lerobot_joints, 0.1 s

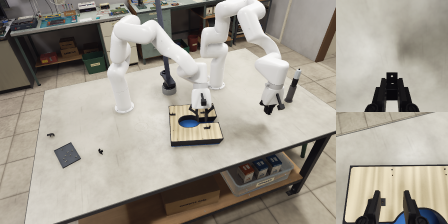R joints 63 16 -12 122 -50 40 108, 460 30 121, 56 -18 -81, -30 -95 0, 34. L joints 20 9 -30 131 7 41 -26, 506 412 96, 1 0 -100, -18 -98 -1, 16. Camera 1276 -384 923, -74 21 -64, 32 95 -6
{"right_j1.pos": 62.6, "right_j2.pos": 16.0, "right_j3.pos": -11.8, "right_j4.pos": 121.8, "right_j5.pos": -50.4, "right_j6.pos": 40.2, "right_j7.pos": 107.9, "right_grip.pos": 38, "left_j1.pos": 20.0, "left_j2.pos": 9.3, "left_j3.pos": -30.5, "left_j4.pos": 131.1, "left_j5.pos": 7.0, "left_j6.pos": 40.7, "left_j7.pos": -25.8, "left_grip.pos": 18}

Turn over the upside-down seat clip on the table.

{"right_j1.pos": 54.9, "right_j2.pos": 12.2, "right_j3.pos": -9.8, "right_j4.pos": 123.8, "right_j5.pos": -34.3, "right_j6.pos": 37.6, "right_j7.pos": 89.7, "right_grip.pos": 38, "left_j1.pos": 24.3, "left_j2.pos": 1.5, "left_j3.pos": -28.8, "left_j4.pos": 137.7, "left_j5.pos": 0.9, "left_j6.pos": 41.0, "left_j7.pos": -16.2, "left_grip.pos": 10}
